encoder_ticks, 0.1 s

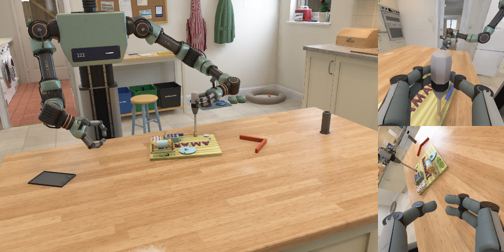R joints 15 -2 84 53 -96 57, 499 -28 106, -1 82 -57, 65 -43 -63, 14, tips 0 -16 130, 12 15 131, -12 15 131. L joints -8 57 69 142 -90 -20, 408 407 188, 27 -95 -16, -96 -27 0, 27, tips 0 22 144, 12 -23 146, -12 -22 146. Torso joints 731. Base. Camera 1845 -94 617, -89 29 -34, 32 95 -4
2221,2021,3006,2654,959,2698,14,0,-16,130,12,15,131,-12,15,131,1954,2701,2828,3665,1024,1824,27,0,22,144,12,-23,146,-12,-22,146,731,0,0,2048

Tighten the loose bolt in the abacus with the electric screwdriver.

2220,2022,3007,2655,959,2698,13,0,-16,130,12,15,131,-12,14,131,1983,2688,2811,3637,990,1834,13,0,-9,128,12,4,136,-12,2,137,731,0,0,2048
